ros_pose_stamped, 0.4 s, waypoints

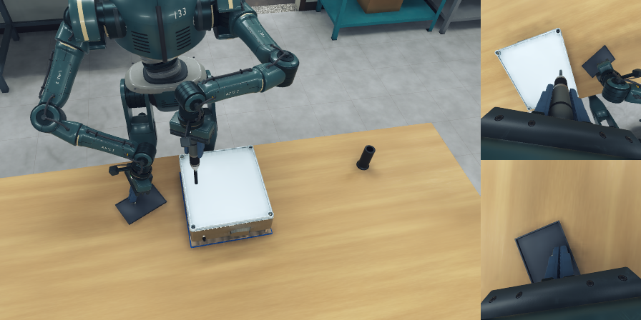R 397 -173 778, 11 -34 -93, -95 -30 0, 2. L 468 43 1071, 1 0 -100, -51 -86 0, 30. Base. Camera 1211 -20 1978, -60 16 -79, 21 98 4
right_pose: {position: {x: 0.3974, y: -0.1732, z: 0.7778}, orientation: {x: 0.794, y: -0.580, z: 0.148, w: 0.108}}
right_gripper: {position: 0.0017}
left_pose: {position: {x: 0.4675, y: 0.0429, z: 1.0708}, orientation: {x: -0.965, y: 0.264, z: -0.006, w: 0.001}}
left_gripper: {position: 0.0299}
base: {forward: 0.0000, left: 0.0000, turn_left: 0.000}

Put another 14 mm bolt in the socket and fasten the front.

right_pose: {position: {x: 0.4034, y: -0.1658, z: 0.8160}, orientation: {x: 0.779, y: -0.615, z: 0.118, w: 0.036}}
right_gripper: {position: 0.0000}
left_pose: {position: {x: 0.4675, y: 0.0428, z: 1.0717}, orientation: {x: -0.965, y: 0.264, z: -0.006, w: 0.001}}
left_gripper: {position: 0.0000}
base: {forward: 0.0000, left: -0.0001, turn_left: 0.000}
